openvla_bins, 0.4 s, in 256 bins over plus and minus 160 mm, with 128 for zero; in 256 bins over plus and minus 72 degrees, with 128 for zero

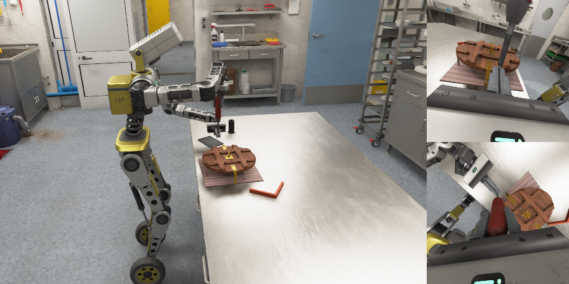R 26 -203 1925, 1 91 42, 92 16 -37, 31. L 28 -39 2012, 11 50 -86, -99 6 -9, 2. Base. Camera 926, -1 -91 -42

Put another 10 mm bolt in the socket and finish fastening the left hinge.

128 127 127 128 128 128 0 128 128 128 128 128 128 0 128 128 128
